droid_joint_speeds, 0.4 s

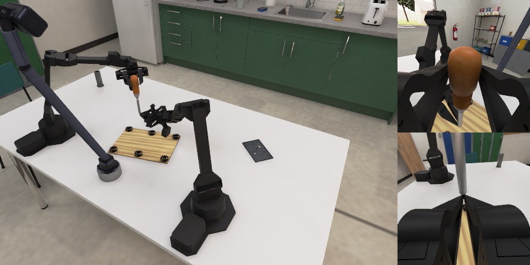R joints 52 21 109 112 45 48, 284 38 902, -9 96 -25, 100 9 -1, 2. L joints 39 17 83 83 90 80, 275 39 1078, -64 -76 -13, -77 64 0, 37. Camera -491 -757 1633, 68 40 -62, 52 -86 0

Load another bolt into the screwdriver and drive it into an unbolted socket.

[0.00, 0.01, 0.00, -0.01, -0.01, 0.00, 1.00, 0.00, -0.08, 0.15, 0.03, -0.16, -0.03, 0.51]
